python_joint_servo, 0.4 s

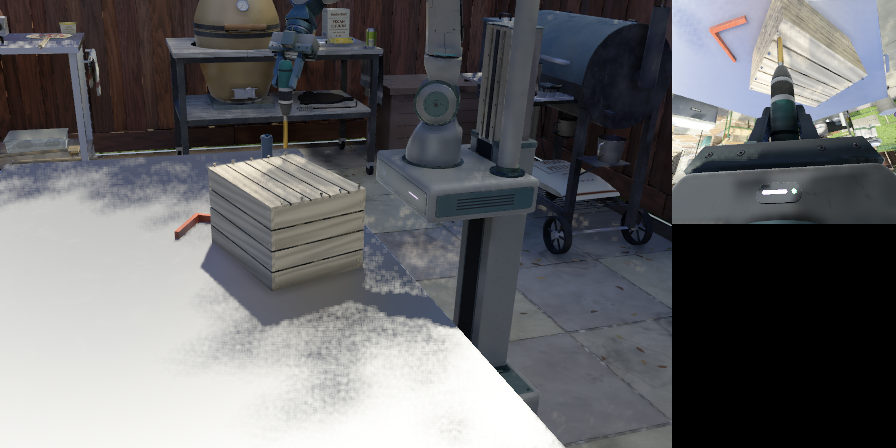R joints 29 -3 9 123 42 55 -94, 461 -17 373, 38 45 -81, -77 64 0, 34. Torso joints 525. Base. Camera 855 1555 662, -30 -88 -37, -95 31 2
arm.servo_j([0.510, -0.054, 0.155, 2.153, 0.741, 0.961, -1.648])
arm.gripper.move(0.034)
torso.move(0.525)
base.move(0.000, 0.000, 0.000)

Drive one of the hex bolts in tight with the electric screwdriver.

arm.servo_j([0.509, -0.050, 0.153, 2.166, 0.748, 0.951, -1.663])
arm.gripper.move(0.000)
